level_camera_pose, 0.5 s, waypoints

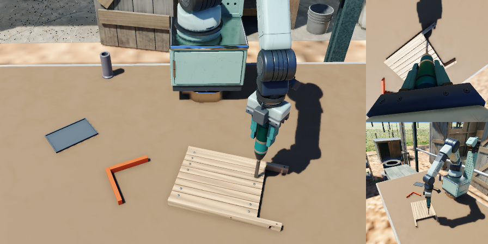R 206 724 744, 0 100 0, 76 0 -65, 37. Camera 915, 0 67 74, 100 0 0
R552681436500600500576500435037

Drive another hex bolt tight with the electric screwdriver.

R552682436500600500576500435000
